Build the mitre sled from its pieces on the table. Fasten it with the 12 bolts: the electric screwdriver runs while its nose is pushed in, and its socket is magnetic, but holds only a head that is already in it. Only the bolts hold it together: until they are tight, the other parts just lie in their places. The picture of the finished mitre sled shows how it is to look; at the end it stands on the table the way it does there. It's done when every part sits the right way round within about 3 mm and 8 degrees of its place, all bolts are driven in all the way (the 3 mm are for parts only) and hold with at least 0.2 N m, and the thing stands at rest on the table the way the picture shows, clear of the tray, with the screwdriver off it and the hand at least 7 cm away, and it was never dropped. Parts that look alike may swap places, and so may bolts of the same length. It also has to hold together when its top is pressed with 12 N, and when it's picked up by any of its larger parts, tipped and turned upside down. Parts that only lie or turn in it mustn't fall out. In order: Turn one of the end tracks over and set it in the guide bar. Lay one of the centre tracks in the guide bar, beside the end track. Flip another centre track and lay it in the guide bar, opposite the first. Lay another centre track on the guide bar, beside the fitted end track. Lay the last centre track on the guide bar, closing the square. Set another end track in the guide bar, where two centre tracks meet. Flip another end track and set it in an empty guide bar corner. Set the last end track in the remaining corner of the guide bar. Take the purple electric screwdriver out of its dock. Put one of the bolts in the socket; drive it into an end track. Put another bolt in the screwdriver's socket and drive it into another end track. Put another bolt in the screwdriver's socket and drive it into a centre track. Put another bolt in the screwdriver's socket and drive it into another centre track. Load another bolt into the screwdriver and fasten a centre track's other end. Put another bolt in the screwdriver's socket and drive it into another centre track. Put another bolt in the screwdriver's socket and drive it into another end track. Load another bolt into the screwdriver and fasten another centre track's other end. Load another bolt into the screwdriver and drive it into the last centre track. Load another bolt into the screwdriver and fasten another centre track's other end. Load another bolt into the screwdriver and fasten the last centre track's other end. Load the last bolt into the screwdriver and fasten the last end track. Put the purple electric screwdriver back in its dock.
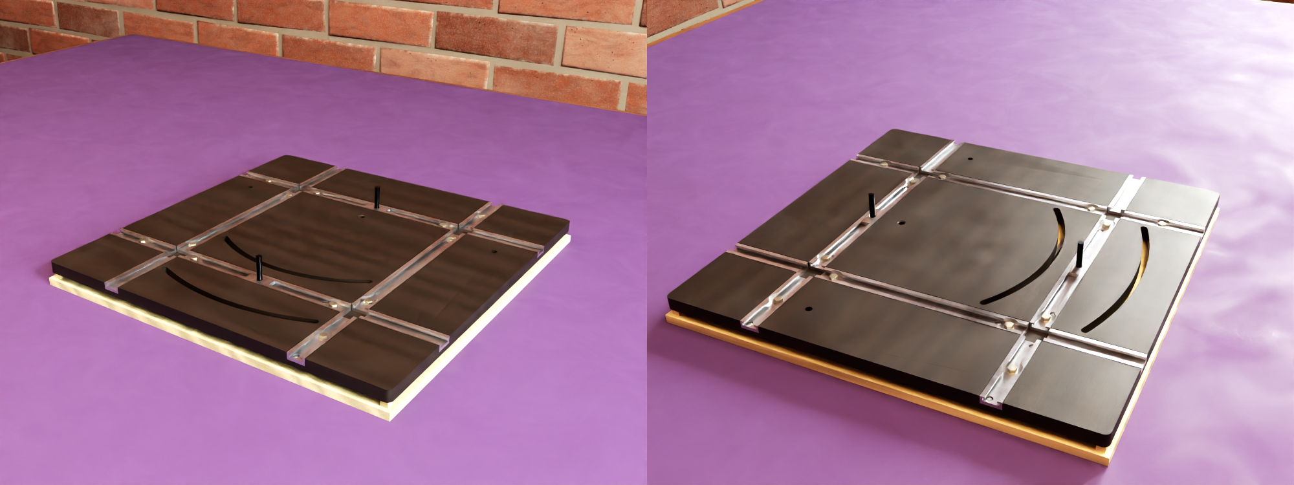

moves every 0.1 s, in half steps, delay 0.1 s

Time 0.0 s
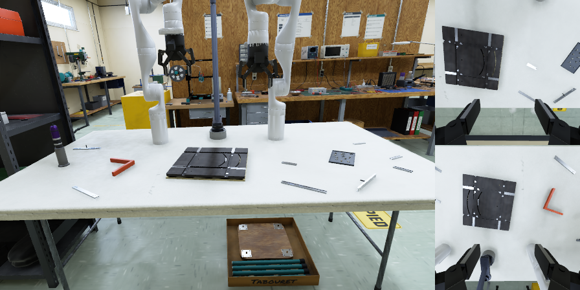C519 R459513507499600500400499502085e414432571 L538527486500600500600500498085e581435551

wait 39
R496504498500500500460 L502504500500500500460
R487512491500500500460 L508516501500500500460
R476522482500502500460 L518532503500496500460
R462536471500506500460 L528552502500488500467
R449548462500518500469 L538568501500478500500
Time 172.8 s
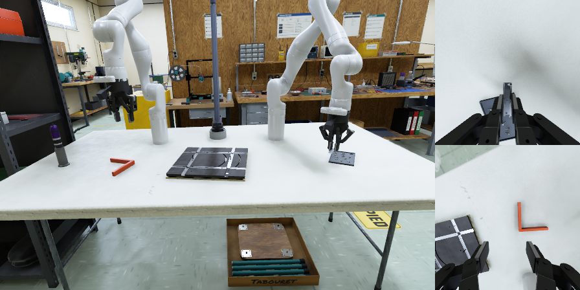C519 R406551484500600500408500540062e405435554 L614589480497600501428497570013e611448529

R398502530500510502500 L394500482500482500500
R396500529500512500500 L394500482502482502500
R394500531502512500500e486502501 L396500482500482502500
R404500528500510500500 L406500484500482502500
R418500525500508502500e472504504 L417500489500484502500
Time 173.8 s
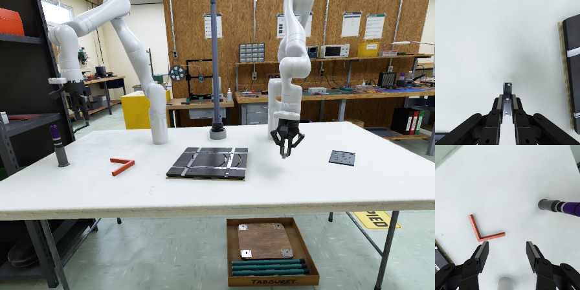C519 R355552498500600500417500556062e388436561 L563589471495600501410495544013e582449519

R394500531500510500500e422522526 L396500482502482502500
R396500531500510500500e422526528 L394500482500482502500
R402500530e424530530 L394500482500482502500
R414502527500504502500e428532532 L394498482500482502500
R431502520e442528525 L396500482500482500500
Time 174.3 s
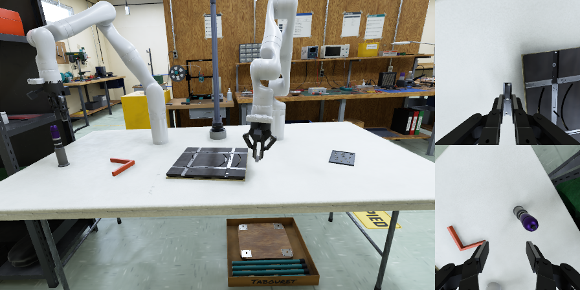C519 R326552507500600500422500562062e368443568 L533589466493600501404493526013e565452515

R453502514e459522517 L396506482500486500500
R475500508 L405516486500490500500
L419526487500494502500
L443530493
L467526495
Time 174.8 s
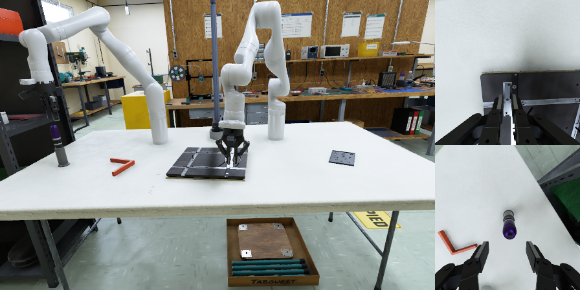C519 R317552510499600500422499563062e358447573 L508593463493600501402493516013e549460511

L486518497
L494514498
L496508498
L498506500
hold
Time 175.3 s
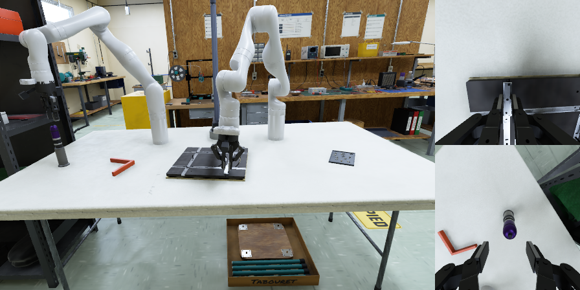C519 R317552510499600500422499563062e359447572 L505597462492600501402492516013e545464509

hold
L500500500
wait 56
R498502500 L500502500
R496514498e480512504 L500508500500498498500
R492530497e463524509 L502512500
R492550499e451532512 L500512500
R494560498500500500500 L502506500
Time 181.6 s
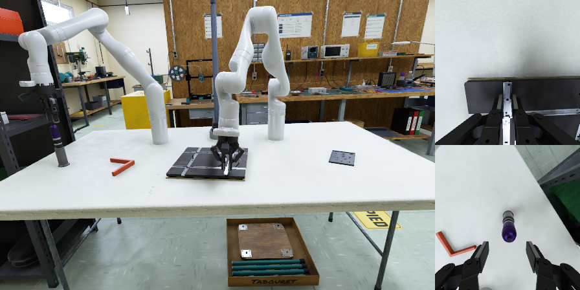C519 R317554509499600500422499563062e355450573 L505598462493600501401493515013e544465508

R496564500
R500558498 L502502500
R500544500
R500530500 L504502500
R498516500 L504502500500500498500
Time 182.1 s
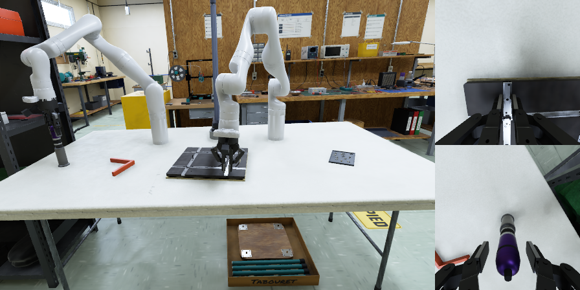C519 R316570509500600501422499563062e347456573 L505599462493600501401493516013e544465508

R500512502 L504502500500500496500
R498506500 L502502500500500494500
R498504500500500500460 L500502500497500492500
R500502500500500500460e492506505 L500504500497500492500
R500502500500500500460 L498504500500500494500
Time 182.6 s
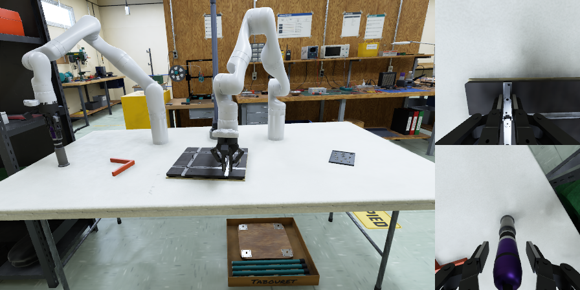C519 R315573509499600500422499563062e346457572 L505600462497600500401497515013e541466509

L500504500500500496500
R500502500500500500460
R500502500500500500490
R500502500500500500490
R500502500500500500490
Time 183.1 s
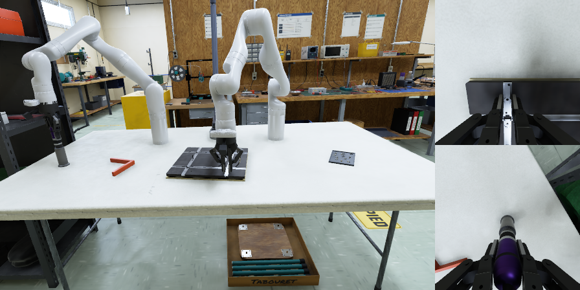C519 R315573509499600500422499563031e345457573 L505600462500600500401500516013e539466510

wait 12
L500502500500500500514
L500502500500500500511
hold
L496502500
L500502500
L498494500
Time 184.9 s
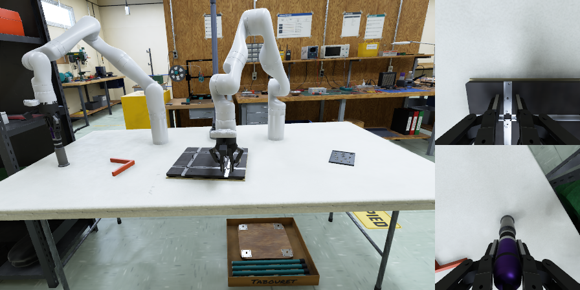C519 R315573509499600500422499563031e345457573 L505600462500600500401500515024e539466509

L498486500
L498480498
L498480500
hold
hold
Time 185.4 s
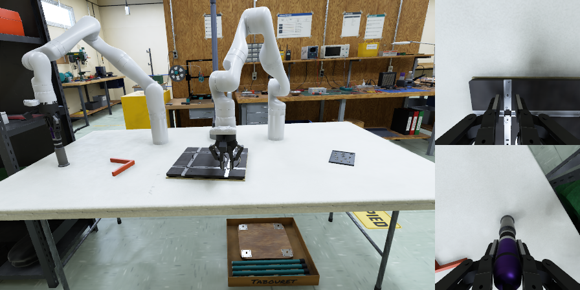C519 R315573509499600500422499563031e345457573 L505597462500600500401500515024e540465511

L500500500
hold
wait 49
L502494502500500500485
L508480503
L521462506
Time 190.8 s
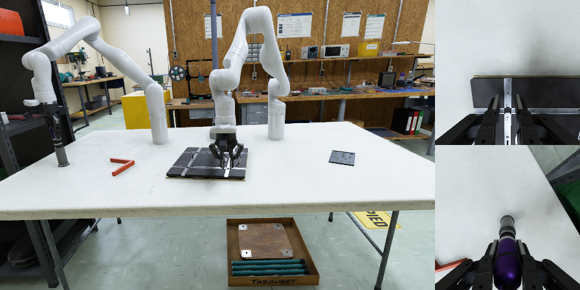C519 R315573509499600500422499563031e345457573 L505595463500600500401500516024e540464511

L541450515
L562450523
L583460529
L597476534
L603492538
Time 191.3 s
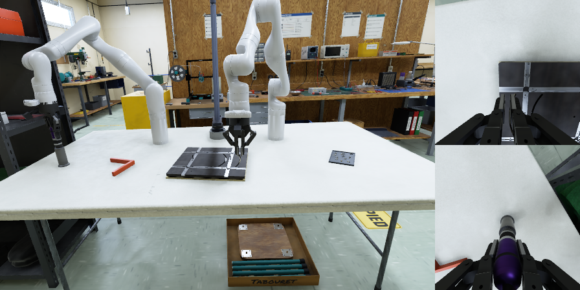C519 R315573509499600500422499563031e345457573 L521584468500600499401500516008e550454519

L603500536
L603502536
L601500534
L601500536
L603500536
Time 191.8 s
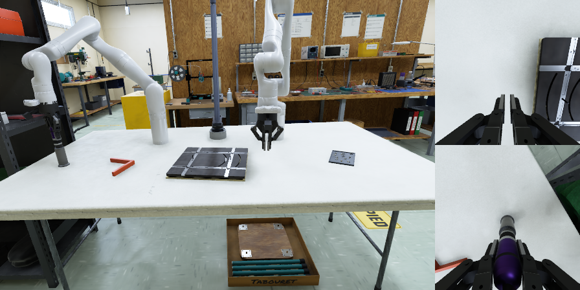C519 R315573509499600500422499563031e345457573 L545584476500600499401500516008e565445526

L603500538
L603500538
L603500538
L603500538
L601500536
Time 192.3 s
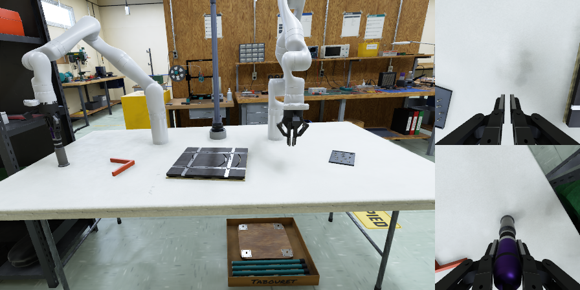C519 R315573509499600500422499563031e345457573 L573584486500600499401500516008e579441534

L603498536
L603498536
L603500536
L603500536
L603500538
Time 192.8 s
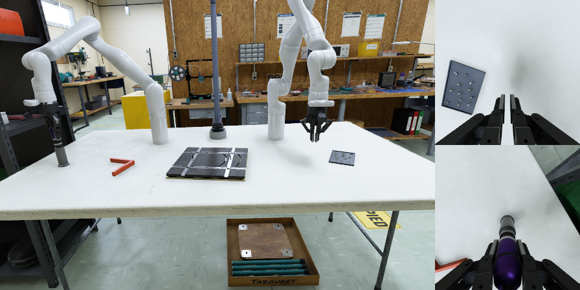C519 R315573509499600500422499563031e345457573 L604584497500600499401500516008e592439540

L603502538
L599502536
L589500533502500500500
L573500528
L554500518
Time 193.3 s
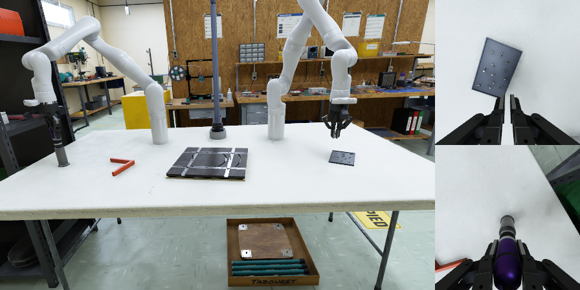C519 R315573509499600500422499563031e345457573 L629584507500600500401500516008e604439545

L533500511
hold
hold
L500500498
hold
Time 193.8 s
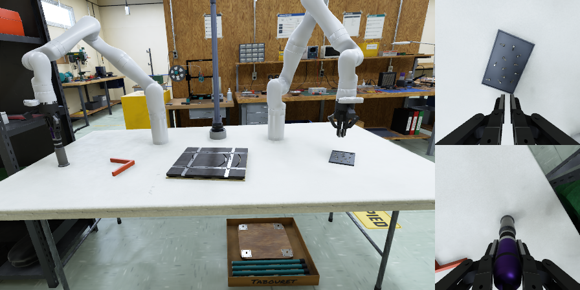C519 R315573509499600500422499563031e345457573 L635584509500600500401500516008e607440546

hold
L500500500
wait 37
L500502498
L497512492
L495526484500494500500
L493530483500470500500e492514454
L495524484500444500500e467514442
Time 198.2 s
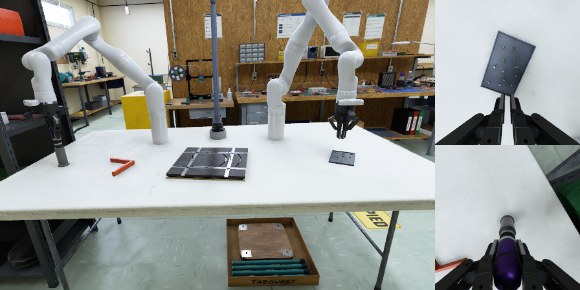C519 R315573509499600500422499563031e345457573 L635586507500600500401500514008e609442543

L495518488500432500500e455512441
L499514490500430498500
L497512492500432498500
L497512492500432500500
L497512492500432500500
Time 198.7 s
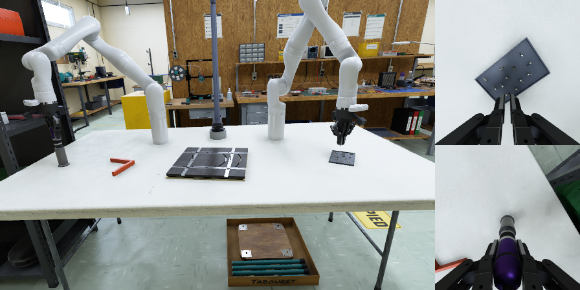C519 R315573509499600500422499563031e345457573 L634591504500600500410500457008e601445530

L497512492500432500500
L497512492500430500500e475514468
L497512492500430498500
L497514492500430498500
L497514492500432500500
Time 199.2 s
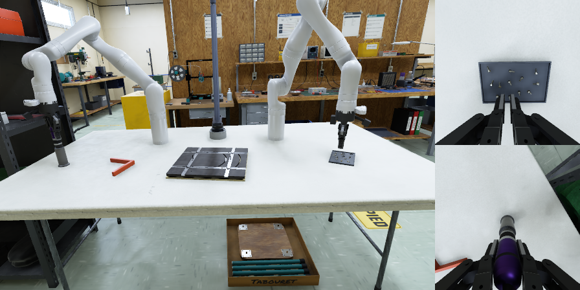C519 R315573509499600500422499563031e345457573 L633595501500600500455500411008e596449522

L497516492500444500500
L495516490500458500500
L495514492500478500500
L498508494
L500504496500500500500
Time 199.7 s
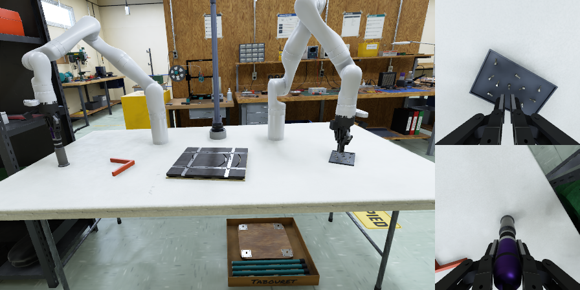C519 R315573509499600500422499563031e345457573 L633598500500600500498500400008e592453515

hold
L500502498
hold
hold
hold
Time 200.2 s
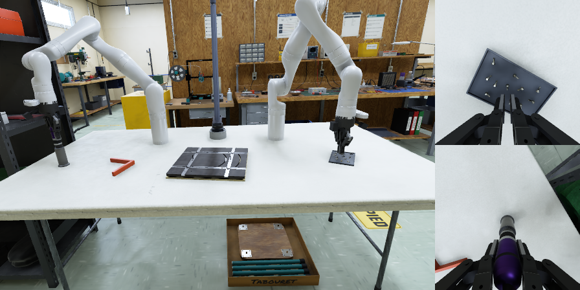C519 R315573509499600500422499563031e345457573 L632599499500600500499500400008e592453514

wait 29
L502504500500502500500
L504512502500504500500
L504520502500504500500
L502518502500504500500
L500514500
L502510500
